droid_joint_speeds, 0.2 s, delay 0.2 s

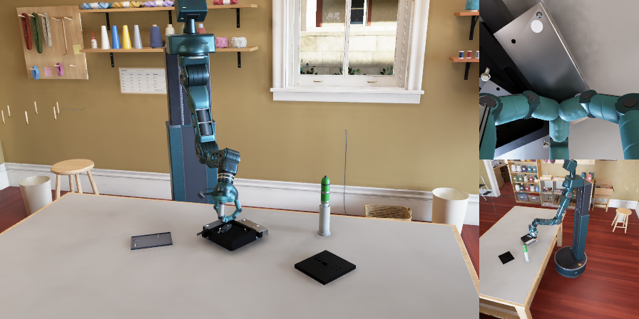R joints -8 17 91 -25 -77 -141, 529 16 804, 0 1 -100, -84 54 0, 0, tips 0 -8 136, 7 4 135, -6 3 136. Torso joints 668. Base. Camera 2050 -327 1548, -92 24 -30, 26 96 -3

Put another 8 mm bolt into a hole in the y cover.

[0.00, 0.01, 0.06, 0.01, -0.06, -0.03, 1.00, 0.000, 0.000, 0.000, 0.000, 0.000, 0.000, 0.000, 0.000, 0.000, 0.000, 0.000, 0.000, 0.00]
